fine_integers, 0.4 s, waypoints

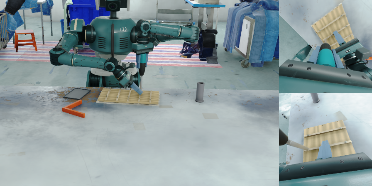R 454 155 40, 7 73 -68, 99 -10 0, 0. L 390 164 168, 0 -1 -100, 63 -78 1, 38. Base. Camera 2244 73 705, -94 4 -35, 3 100 3
45416,15524,3994,-18350,-16577,-7989,0,38972,16357,16768,29551,10397,1,3765,0,0,0

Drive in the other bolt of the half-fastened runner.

45429,15492,3601,-18410,-16608,-7894,0,38967,16359,16303,29531,10387,7,2773,0,0,0
